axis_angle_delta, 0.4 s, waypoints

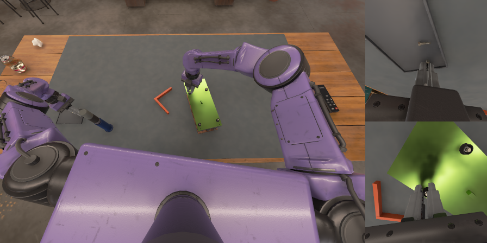R 544 26 95, -1 0 -100, -34 -94 0, 11. L 342 647 20, -16 -40 -90, 93 -37 0, 2. Base. Camera 105 8 727, 36 5 -93, 14 -99 0

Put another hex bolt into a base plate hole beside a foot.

right position: 0.0 0.0 5.2; rotation: 0.05 -0.42 0.90 0.5
left position: 0.0 0.0 0.4; rotation: 0.79 0.55 -0.26 0.1; gripper: 0.0
base: 0.0 0.0 0.0
